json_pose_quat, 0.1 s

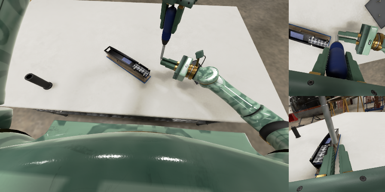R 499 -69 110, 43 90 -8, 90 -43 0, 10. L 506 -56 272, 0 0 -100, -50 -86 0, 32. Base. Camera 165 4 489, 36 2 -93, 7 -100 0
{"right": {"position": [0.499, -0.069, 0.110], "rotation": [0.363, -0.623, -0.390, -0.573], "gripper": 0.010}, "left": {"position": [0.506, -0.056, 0.272], "rotation": [0.000, -0.966, 0.260, -0.001], "gripper": 0.032}, "base": [0.000, 0.000, 0.000]}

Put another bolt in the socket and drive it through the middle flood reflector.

{"right": {"position": [0.495, -0.088, 0.108], "rotation": [0.366, -0.653, -0.384, -0.541]}, "left": {"position": [0.505, -0.041, 0.275], "rotation": [0.001, -0.966, 0.260, -0.001], "gripper": 0.000}}
